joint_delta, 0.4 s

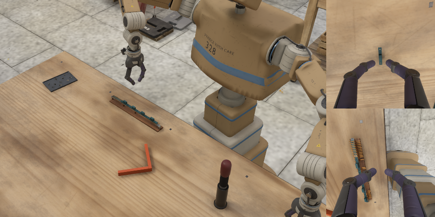R joints 118 44 -120 123 -71 10 -14, 332 -296 111, -1 -1 -100, -100 -1 1, 18, tips 0 -18 146, 0 17 147. L joints 104 62 -128 55 -69 20 -3, 369 618 46, 0 0 -100, -4 100 0, 24, tips 0 20 146, 0 -20 146. Torso joints 438. Base. Camera 1116 844 1178, -47 -57 -67, -76 65 -1

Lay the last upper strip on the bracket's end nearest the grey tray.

R500500500500500500500501t500499500i500500500 L493500501499506501501501t500500500i500499500 B500500500
